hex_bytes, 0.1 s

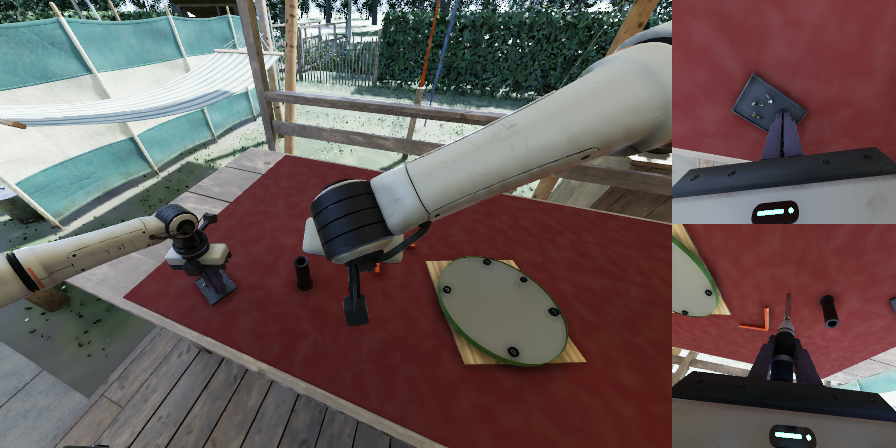R 36 350 288, 9 83 56, -99 1 14, 31. L -336 580 341, -1 100 -2, 100 1 1, 2. Base. Camera 595, 0 69 72, 100 0 0

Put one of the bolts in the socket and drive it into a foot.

800800800800800800FFF800800800800800800FF8800800800
